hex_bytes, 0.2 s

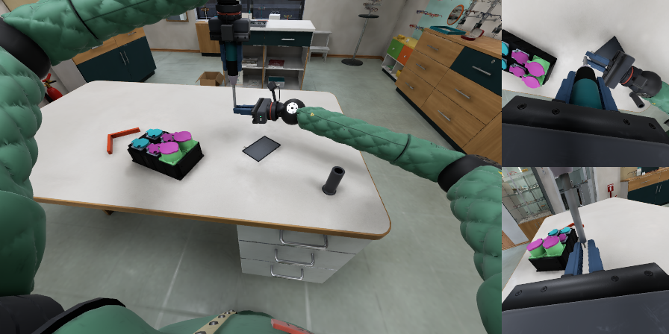R -51 351 645, -95 11 29, 29 0 96, 11. L -59 201 647, 0 100 0, 99 0 -12, 36. Base. Camera 525, 0 72 70, 100 0 0

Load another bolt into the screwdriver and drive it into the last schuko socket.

7DF7F77908017887FEE6B7DA7527F5800800800BC2800800800
